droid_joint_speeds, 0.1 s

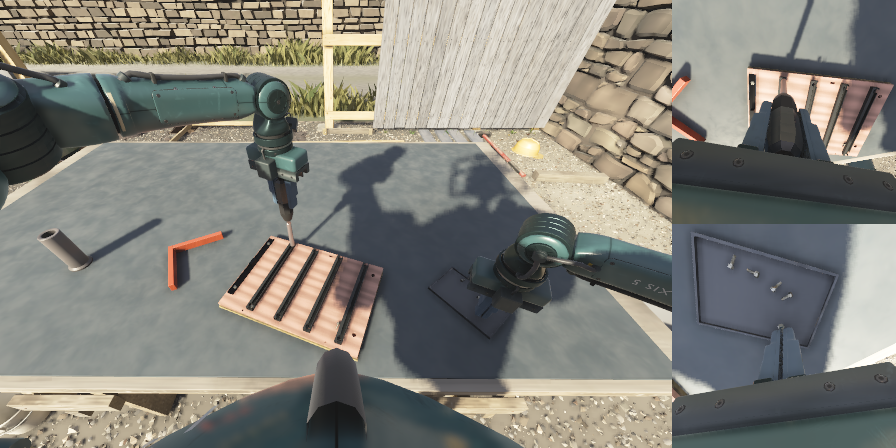R joints 55 70 -71 122 -108 83 76, 363 -294 37, 2 1 -100, -42 -91 -2, 2. L joints 104 21 -108 73 107 -82 21, 550 112 171, 1 0 -100, -46 -89 0, 30. Torso joints 332. Base. Head 0 43. Camera 112 0 505, 73 0 -68, 0 -100 0

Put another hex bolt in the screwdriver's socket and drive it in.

[0.05, -0.21, 0.04, 0.07, -0.12, -0.15, -0.56, 1.00, 0.00, 0.00, 0.00, 0.00, 0.00, 0.00, 0.00, 1.00, 0.000, 0.000, 0.000, 0.00, 0.00, 0.00]
